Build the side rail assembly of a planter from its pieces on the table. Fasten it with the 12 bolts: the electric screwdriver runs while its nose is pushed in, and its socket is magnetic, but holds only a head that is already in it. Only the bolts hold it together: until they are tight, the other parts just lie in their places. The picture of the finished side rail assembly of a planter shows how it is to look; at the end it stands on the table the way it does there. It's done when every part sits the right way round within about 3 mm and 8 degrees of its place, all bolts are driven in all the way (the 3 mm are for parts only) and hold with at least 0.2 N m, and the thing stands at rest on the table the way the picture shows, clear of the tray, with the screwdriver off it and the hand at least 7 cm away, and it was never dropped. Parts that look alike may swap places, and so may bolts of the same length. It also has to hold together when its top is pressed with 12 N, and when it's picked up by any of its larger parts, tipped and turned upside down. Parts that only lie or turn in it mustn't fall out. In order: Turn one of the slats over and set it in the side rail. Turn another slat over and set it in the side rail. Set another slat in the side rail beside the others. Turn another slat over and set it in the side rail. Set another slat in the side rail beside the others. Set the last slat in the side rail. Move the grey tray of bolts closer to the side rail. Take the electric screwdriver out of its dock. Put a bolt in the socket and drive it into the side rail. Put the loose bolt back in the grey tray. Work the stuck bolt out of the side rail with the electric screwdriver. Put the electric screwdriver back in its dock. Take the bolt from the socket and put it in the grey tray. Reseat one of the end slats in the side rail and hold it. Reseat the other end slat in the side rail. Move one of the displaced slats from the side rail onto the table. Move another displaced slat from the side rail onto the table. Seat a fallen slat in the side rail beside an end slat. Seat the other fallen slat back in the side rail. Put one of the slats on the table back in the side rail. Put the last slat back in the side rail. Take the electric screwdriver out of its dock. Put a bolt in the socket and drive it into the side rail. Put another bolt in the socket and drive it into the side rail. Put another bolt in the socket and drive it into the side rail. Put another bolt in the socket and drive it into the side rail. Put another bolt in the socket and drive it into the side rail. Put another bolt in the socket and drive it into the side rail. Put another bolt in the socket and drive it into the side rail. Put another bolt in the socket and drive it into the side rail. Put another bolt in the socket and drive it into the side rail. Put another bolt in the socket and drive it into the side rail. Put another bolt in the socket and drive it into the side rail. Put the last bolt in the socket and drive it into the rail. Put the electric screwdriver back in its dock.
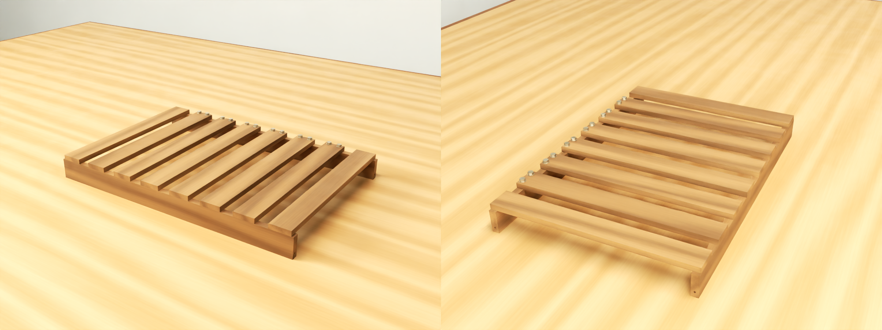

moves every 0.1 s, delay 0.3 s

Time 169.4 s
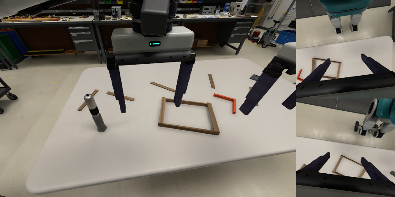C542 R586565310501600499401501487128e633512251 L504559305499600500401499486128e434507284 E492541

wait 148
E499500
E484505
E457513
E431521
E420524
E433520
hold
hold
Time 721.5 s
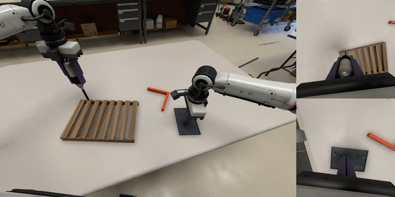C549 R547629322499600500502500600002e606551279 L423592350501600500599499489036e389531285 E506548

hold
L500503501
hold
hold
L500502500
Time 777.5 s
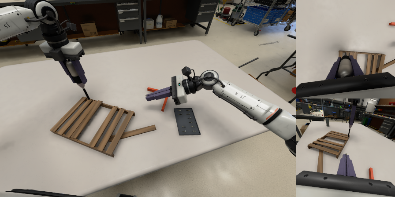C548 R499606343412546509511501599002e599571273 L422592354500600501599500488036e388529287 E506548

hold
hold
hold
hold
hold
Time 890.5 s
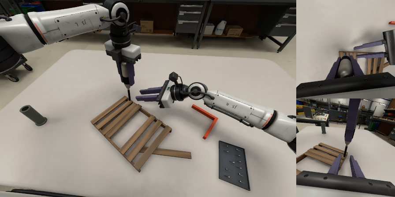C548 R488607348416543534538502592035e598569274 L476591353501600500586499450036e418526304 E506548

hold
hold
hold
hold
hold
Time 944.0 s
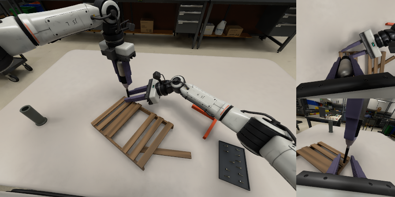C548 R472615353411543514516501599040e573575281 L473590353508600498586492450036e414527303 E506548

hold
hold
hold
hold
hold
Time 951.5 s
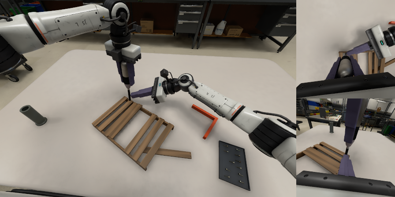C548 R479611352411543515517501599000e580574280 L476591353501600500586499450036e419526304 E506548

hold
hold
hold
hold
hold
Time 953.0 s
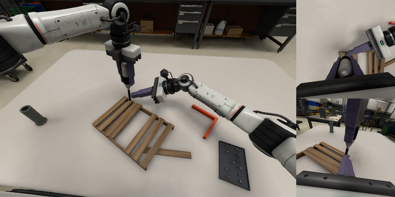C548 R479611352411543515517501599000e580574280 L476591353501600500586499450036e419526304 E506548

hold
hold
hold
hold
hold
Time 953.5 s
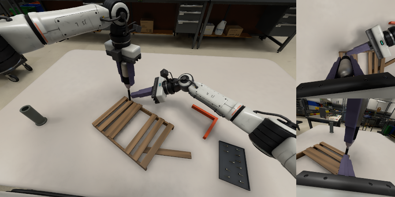C548 R479611352411543515517501599000e580574280 L476591353501600500586499449036e419526304 E506548

hold
hold
hold
hold
hold
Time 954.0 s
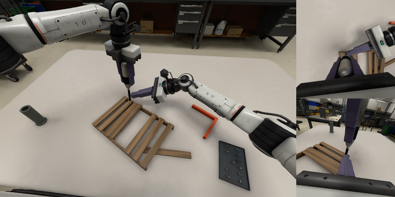C548 R479611352411543515517501599000e580574280 L476591353501600500586499450036e418526304 E506548

hold
hold
hold
hold
hold
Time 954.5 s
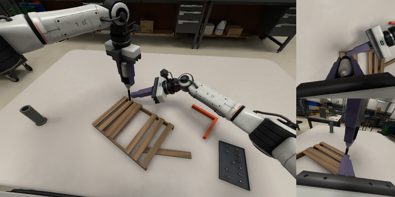C548 R479611352411543515517501599000e580574280 L476591353501600500586499450036e419526304 E506548

hold
hold
hold
hold
hold
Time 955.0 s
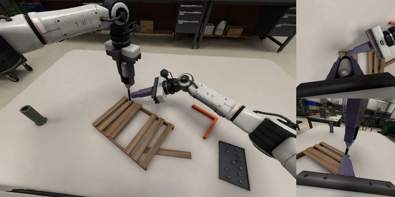C548 R479611352411543515517501599000e580574280 L476591353501600500586499450036e419526304 E506548

hold
hold
hold
hold
hold
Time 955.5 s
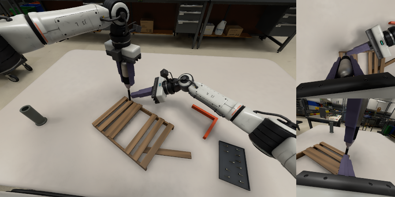C548 R479611352411543515517501599000e580574280 L476591353501600500586499450036e419526304 E506548

hold
hold
hold
hold
hold
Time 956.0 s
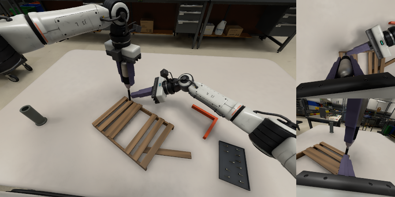C548 R479611352411543515517501599000e580574280 L476591353501600500586499450036e419526304 E506548

hold
hold
hold
hold
hold
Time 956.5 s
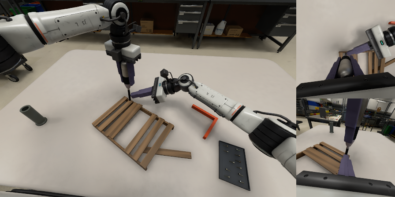C548 R479611352411543515517501599000e580574280 L476591353501600500586499450036e419526304 E506548

hold
hold
hold
hold
hold
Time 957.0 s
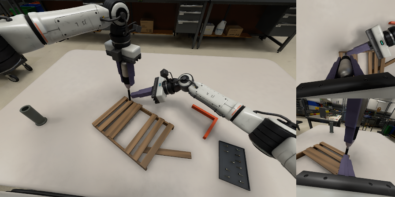C548 R479611352411543515517501599000e580574280 L476591353501600500586499449036e419526304 E506548

hold
hold
hold
hold
hold
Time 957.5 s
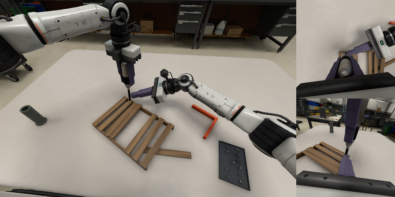C548 R479611352411543515517501599000e580574280 L476591353501600500586499449036e419526304 E506548

hold
hold
hold
hold
hold
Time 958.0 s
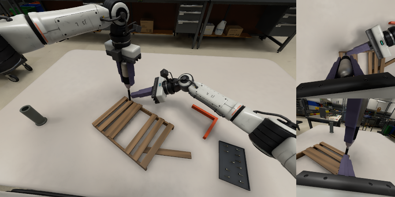C548 R479611352411543515517501599000e580574280 L476591353501600500586499450036e419526304 E506548

hold
hold
hold
hold
hold
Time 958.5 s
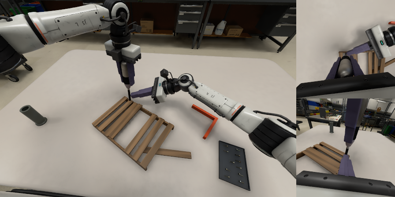C548 R479611352411543515517501599000e580574280 L476591353501600500586499450036e419526304 E506548

hold
hold
hold
hold
hold
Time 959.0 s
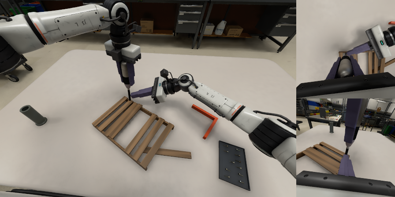C548 R479611352411543515517501599000e580574280 L476591353501600500586499450036e418526304 E506548

hold
hold
hold
hold
hold
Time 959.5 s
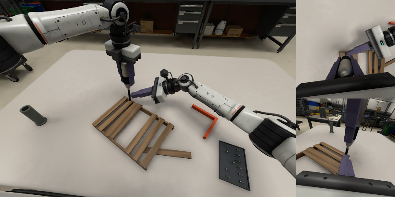C548 R479611352411543515517501599000e580574280 L476591353501600500586499450036e419526304 E506548

hold
hold
hold
hold
hold
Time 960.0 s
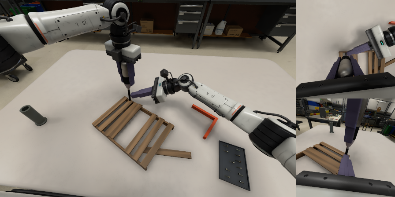C548 R479611352411543515517501599000e580574280 L476591353501600500586499449036e419526304 E506548

hold
hold
hold
hold
hold
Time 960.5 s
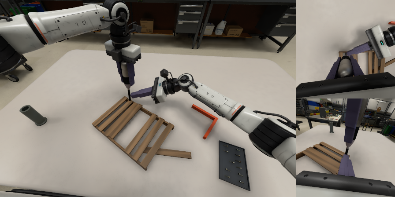C548 R479611352411543515517501599000e580574280 L476591353501600500586499450036e419526304 E506548

hold
R499500498
R497501495 L500500499
R494502491499500499500
R492503489499500498500
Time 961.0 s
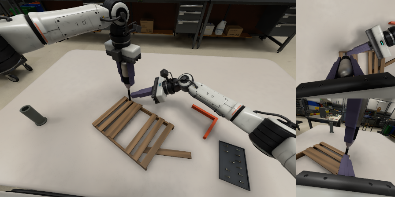C548 R479611352411543515517501599000e580574280 L476591353501600500586499450036e419526304 E506548

R490504490500500498500
R489505492
R493506496500500499500
R494507498
R494507500
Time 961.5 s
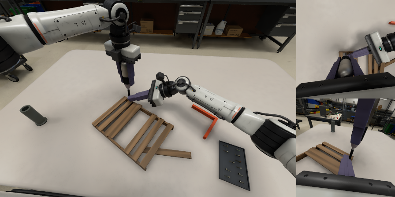C548 R475613347412545515517501599000e581574280 L476591353501600500586499450036e418526304 E506548

R495507500
R497506500
R499505500
R499504500
R499503500
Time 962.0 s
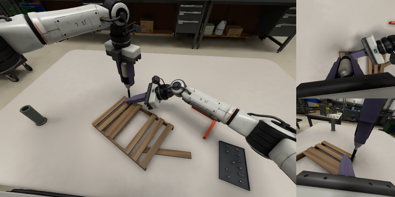C548 R472616347412546514517501599000e579575280 L476591353501600500586499450036e418526304 E506548

R500503500
hold
hold
hold
hold
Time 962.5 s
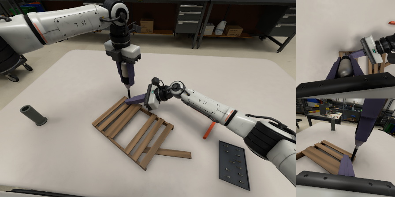C548 R471618347412545515517501599000e578576279 L476591353501600500586499450036e418526304 E506548

hold
hold
hold
hold
hold
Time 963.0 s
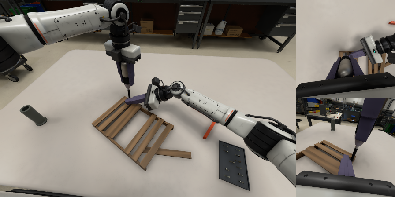C548 R471618347412545515517501599000e578576279 L476591353501600501586499450036e418526304 E506548

hold
hold
hold
hold
hold
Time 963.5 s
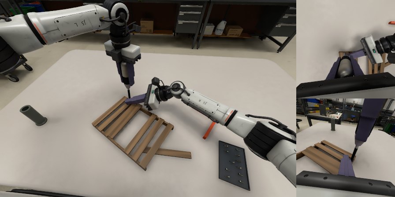C548 R471618347412545515517501599000e578576279 L476591353501600500586499450036e418526304 E506548

hold
hold
hold
hold
hold
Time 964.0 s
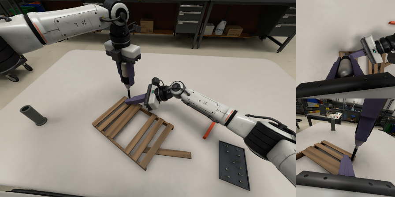C548 R471618347412545515517501599000e578576279 L476591353501600501586499450036e418526304 E506548

hold
hold
hold
hold
hold
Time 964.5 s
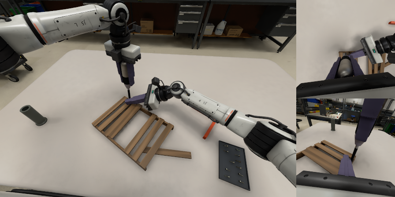C548 R471618347412545515517501599000e578576279 L476591353501600501586499450036e418526304 E506548

hold
hold
hold
hold
hold
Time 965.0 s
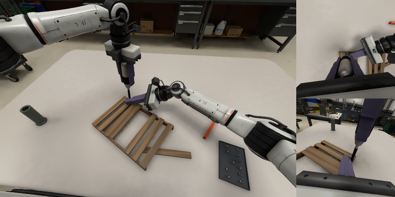C548 R471618347412545515517501599000e578576279 L476591353501600500586499450036e418526304 E506548

hold
hold
hold
hold
hold
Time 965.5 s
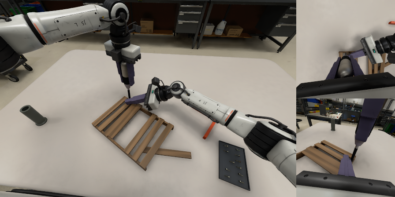C548 R471618347412545515517501599000e578576279 L476591353501600500586499450036e418526304 E506548

hold
hold
hold
hold
hold
